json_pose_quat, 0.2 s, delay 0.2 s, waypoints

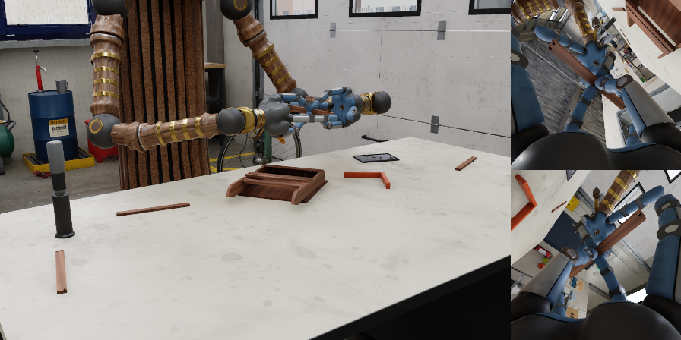R 588 188 991, 1 100 -1, 1 1 100, 0, tips 0 -9 178, 126 0 171, 0 10 178, -127 0 172. L 588 224 992, 0 -100 0, 0 0 -100, 5, tips 0 12 178, 145 0 159, 0 -13 179, -140 0 163. Base. Camera 1891 -872 1266, -80 53 -27, 55 83 -2
{"right": {"position": [0.588, 0.188, 0.991], "rotation": [0.001, 0.006, 0.709, 0.705], "gripper": 0.000, "thumb": [0.000, -0.009, 0.178], "index": [0.126, 0.000, 0.171], "middle": [0.000, 0.010, 0.178], "ring": [-0.127, 0.000, 0.172]}, "left": {"position": [0.588, 0.224, 0.992], "rotation": [0.002, 0.001, -0.707, 0.707], "gripper": 0.005, "thumb": [0.000, 0.012, 0.178], "index": [0.145, 0.000, 0.159], "middle": [0.000, -0.013, 0.179], "ring": [-0.140, 0.000, 0.163]}, "base": [0.000, 0.000, 0.000]}

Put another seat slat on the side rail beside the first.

{"right": {"position": [0.589, 0.183, 0.987], "rotation": [-0.002, 0.003, 0.708, 0.706], "thumb": [0.000, -0.006, 0.177], "middle": [0.000, 0.007, 0.176]}, "left": {"position": [0.588, 0.227, 0.992], "rotation": [0.005, 0.000, -0.708, 0.706], "gripper": 0.009, "thumb": [0.000, 0.016, 0.180], "index": [0.146, 0.000, 0.157], "ring": [-0.147, 0.000, 0.158]}}
